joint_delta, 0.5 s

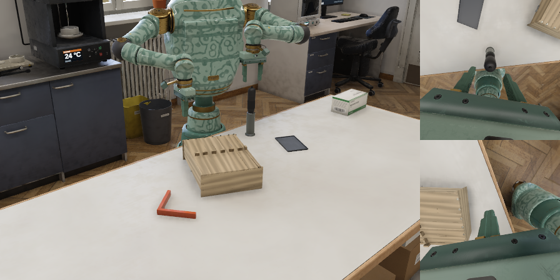R joints 77 49 -85 100 107 -100 -17, 471 -249 169, 0 0 -100, -98 -17 0, 0. L joints 84 28 -78 110 125 -123 124, 418 84 273, 1 0 -100, 1 -100 0, 62. Torso joints 368. Base. Camera 2152 -754 834, -86 31 -41, 35 94 0

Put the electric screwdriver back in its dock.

R500500500500500500500501 L514498498497516498503500 B500500500
